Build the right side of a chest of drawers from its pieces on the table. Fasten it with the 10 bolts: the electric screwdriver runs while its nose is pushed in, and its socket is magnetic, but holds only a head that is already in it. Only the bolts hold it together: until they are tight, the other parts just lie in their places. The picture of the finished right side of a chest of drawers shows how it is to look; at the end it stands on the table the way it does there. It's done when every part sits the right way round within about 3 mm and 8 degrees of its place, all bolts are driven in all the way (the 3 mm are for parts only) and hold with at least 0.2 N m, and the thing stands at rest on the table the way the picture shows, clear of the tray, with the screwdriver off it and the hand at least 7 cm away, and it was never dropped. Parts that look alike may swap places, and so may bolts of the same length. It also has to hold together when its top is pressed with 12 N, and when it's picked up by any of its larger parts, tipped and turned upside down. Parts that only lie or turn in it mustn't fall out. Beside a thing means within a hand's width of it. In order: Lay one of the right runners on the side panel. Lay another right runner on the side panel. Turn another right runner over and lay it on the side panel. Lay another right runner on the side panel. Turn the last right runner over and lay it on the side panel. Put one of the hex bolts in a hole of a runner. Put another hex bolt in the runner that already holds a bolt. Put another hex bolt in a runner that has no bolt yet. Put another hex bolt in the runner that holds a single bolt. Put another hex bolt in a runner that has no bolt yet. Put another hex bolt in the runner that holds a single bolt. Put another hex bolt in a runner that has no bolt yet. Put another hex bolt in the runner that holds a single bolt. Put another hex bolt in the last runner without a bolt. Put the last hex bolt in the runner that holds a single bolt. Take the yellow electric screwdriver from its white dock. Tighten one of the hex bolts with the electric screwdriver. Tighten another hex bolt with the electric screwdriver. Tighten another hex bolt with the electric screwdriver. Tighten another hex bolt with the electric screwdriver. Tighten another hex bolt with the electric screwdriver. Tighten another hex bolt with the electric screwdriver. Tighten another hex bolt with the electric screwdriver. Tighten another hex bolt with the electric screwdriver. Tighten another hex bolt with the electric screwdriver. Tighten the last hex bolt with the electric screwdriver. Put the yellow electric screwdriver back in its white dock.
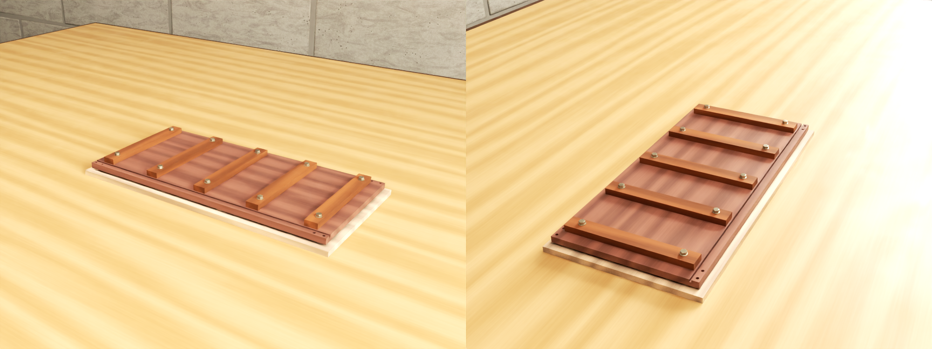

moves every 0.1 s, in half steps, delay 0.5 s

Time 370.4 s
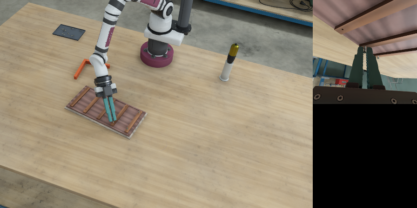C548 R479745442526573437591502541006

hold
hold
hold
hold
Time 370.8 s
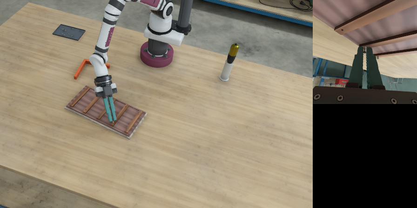C548 R479745443526573437591502541006

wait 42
R499502498
hold
R500502500500500500514
R500502500500500500508
hold
hold
R499492503501504502500
R495474509506510504500
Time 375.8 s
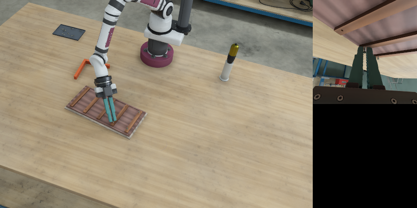C548 R479745442526573437591502541006

R484466529513516505497
R467472563518522507507
R452482589520528506500
R446486601522530505500
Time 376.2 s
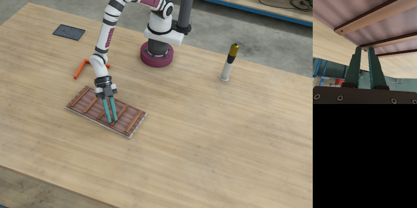C548 R479745442525573437592502540014

R447490602524530505500
R446494601526528504500
R449496602528528503500
R453496604527530501500
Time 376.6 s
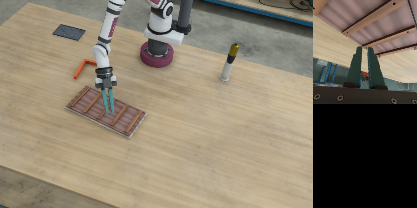C548 R471739457511582444597503523011

R453496604527532501500
R451498605526530499500
R449498606525530497500
R450498608527532497500
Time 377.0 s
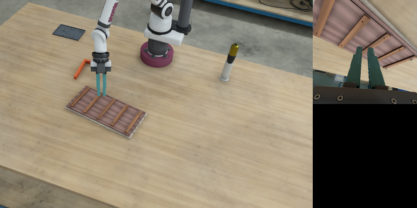C548 R460737478499590457600503503011

R450498608529532496500
R452500607528532494500
R452502609527532492500
R454500608526532490500
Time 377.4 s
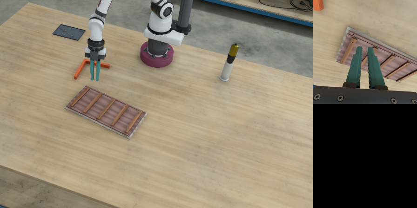C548 R451737497493596471599502484011

R455500610526532490500
R458504611526532489500
R458506613525534487500
R460508612525534487500
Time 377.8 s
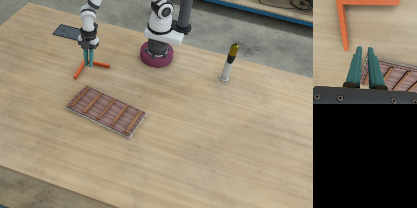C548 R441737519494599490593502463011

R465510612524534485500
R469514612523534483500
R473516611522534481500
R476518612520532480500
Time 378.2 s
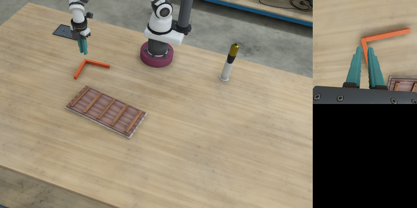C548 R432737542503600506582501443011

R476518612520532480500
R476516612517534479500
R475516610516534477500
R474520608514532478500
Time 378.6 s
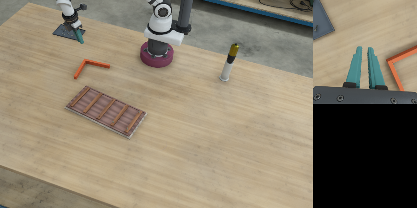C548 R425740568520596519564501423011

R479526590512526482500
R489536558507516490500
R495534528505506496500
R499520512
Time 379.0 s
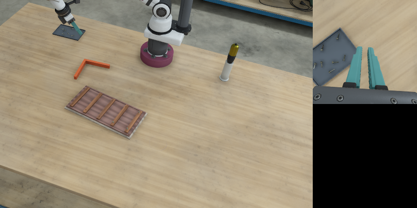C548 R421743588538590521546501411011

R499508503502500499500
hold
R500500500
hold
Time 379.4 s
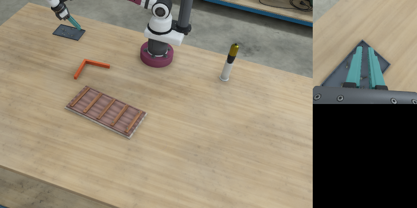C548 R419749601549585519534502406011

hold
hold
hold
hold
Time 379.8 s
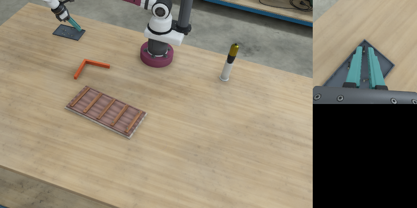C548 R419750602549585520534502406011

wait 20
R500502500
R499508503
R500514504
R502514504
R501510502
R498506501
hold
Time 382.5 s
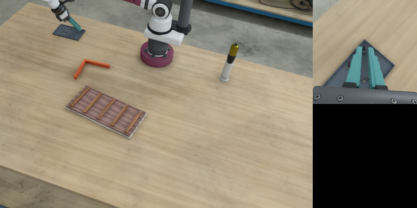C548 R419751602549585520534502406011

hold
R500502500500500500489
hold
hold
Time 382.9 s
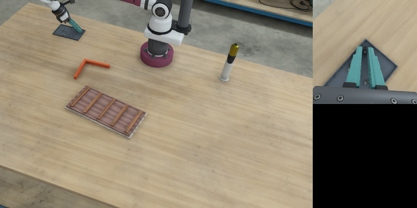C548 R419753602549585520534502406012

hold
hold
hold
hold
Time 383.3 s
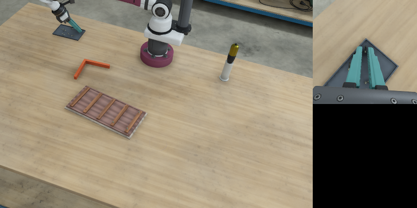C548 R419753602549585520534502406006

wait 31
R500500500
R501488497500502504500
R502468495497502508500
R509456472494500516500
R519454439491502524500
R529460413491504528500
R535466403489504529500
R538472398489504529500
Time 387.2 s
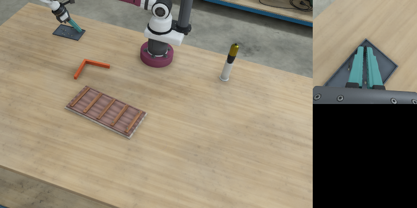C548 R419751602547586520534503406006

R538476398488504527500
R538478398489504525500
R538478400489504525500
R539480401491504524500
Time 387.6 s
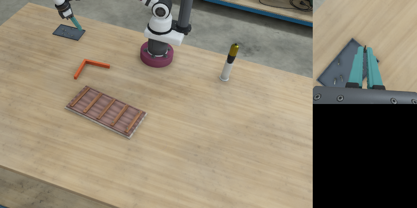C548 R423743589531594515532504405006

R542482402491502524500
R545484401492502521500
R547486400491502519500
R550486401492502517500
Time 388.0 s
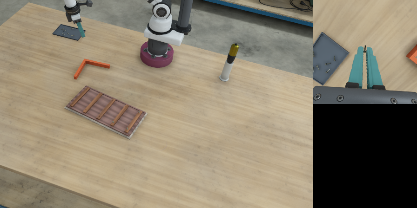C548 R430737568512599509529505404006

R553486402492502517500
R553488404492502517500
R556490405493502514500
R558494404494500511500
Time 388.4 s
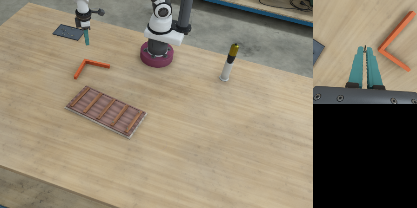C548 R440733545492600504526506404006

R560500403495500509500
R560504405495500509500
R561506407493500510500
R561506407492500512500
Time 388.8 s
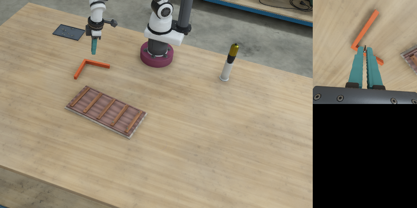C548 R449731528480598501524506403006

R561506407493500514500
R561506407493502518500
R559508408493502523500
R558514410492502530500
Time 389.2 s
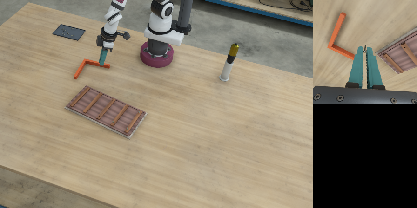C548 R461730509472596500522507403006

R556522414490502537500
R554530419487502545500
R550536425485504550500
R539540445488502541500
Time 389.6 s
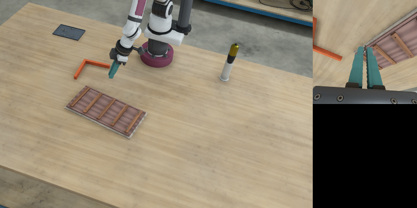C548 R473731490459591497520506402006

R521542469493500523500
R507532486
R502514495499498503500
hold
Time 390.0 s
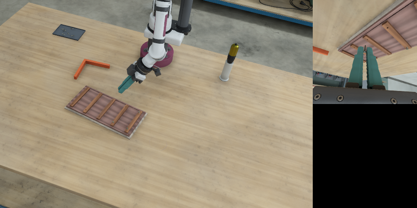C548 R485736472431572493515505401006

hold
hold
hold
hold
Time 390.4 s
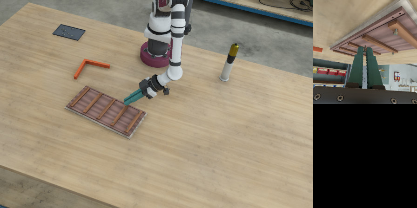C548 R488742468424565491514503401006

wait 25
R502502499
R505506498
R507508497
R504508498
R502506499
R500504500
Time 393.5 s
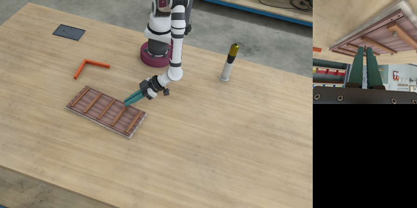C548 R488742467424564491514503401006

hold
R499502498
R499502498
R500502500
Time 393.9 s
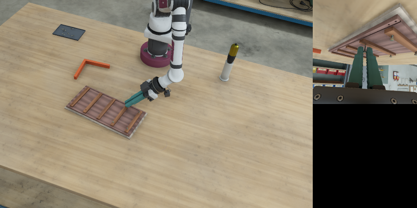C548 R489744467424564491515503401006

R501502502
R499500503
R496500502
hold
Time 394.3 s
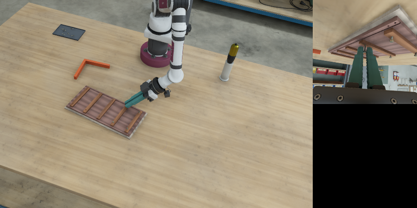C548 R489744467424564491514504401006

R502502499
hold
hold
hold
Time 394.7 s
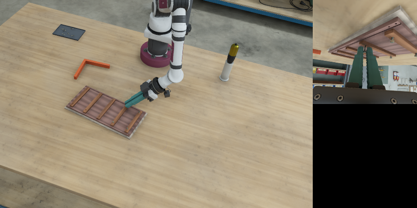C548 R489744467424564491515503401006

hold
hold
hold
hold
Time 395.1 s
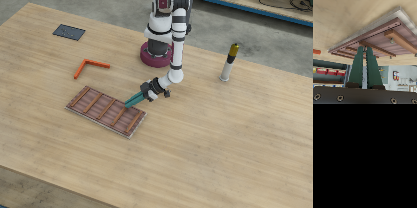C548 R489745467424564491515503401006

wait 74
R500502500
R500504500500500500514
R500504500500500500508
hold
hold
hold
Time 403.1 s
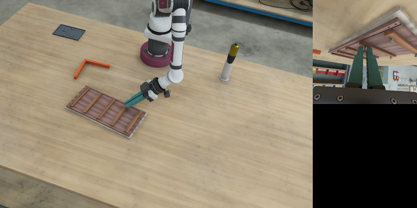C548 R489745467424564491514503401006

R498488501500500496500
R495468502501498488497
R478458519506496475500
R455456542511492460500
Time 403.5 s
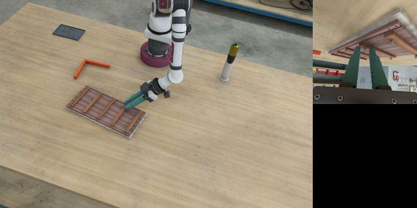C548 R489745467424564491514503401014

R440460562512492453500
R432466572511494456500
R430476578510494463500
R430484584509494472500
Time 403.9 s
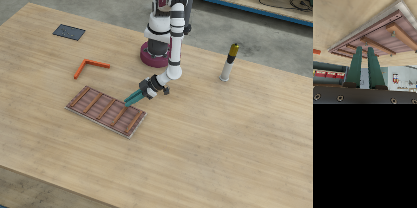C548 R487740469430571491516504401011

R431490586508496479500
R429494586507496482500
R427498585506496484500
R424500584506498489500
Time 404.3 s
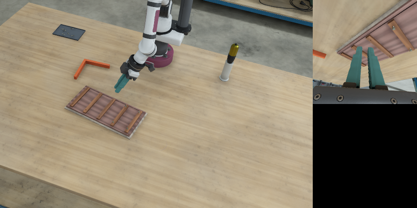C548 R474734483457590494524504403011

R427500585507498490500
R431500586507496490500
R434502589508496488500
R433506591507496486500
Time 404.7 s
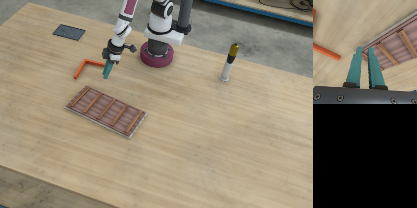C548 R458733503472596495528504404011

R434508593509496485500
R436508597510494483500
R439508598511494480500
R442508596513492479500
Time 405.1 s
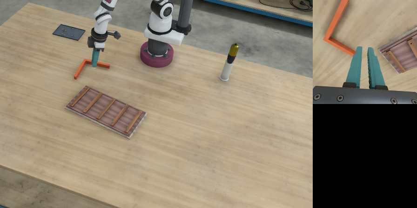C548 R446733518480598497531504405011

R446512599514492476500
R447514602515492474500
R453516604516490471500
R457520605517488468500
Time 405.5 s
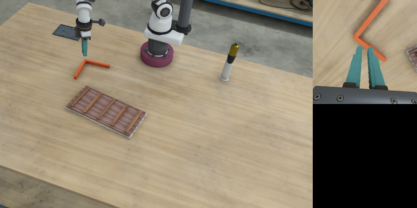C548 R431735540496600501536503407011

R458522607518488468500
R456522607520488467500
R456524603519490469500
R459526590519490474500
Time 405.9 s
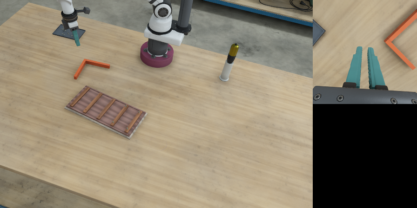C548 R422737558512599509542503409011

R465530575516492477500
R479540547513494485500
R491542524
R495528509504498498500
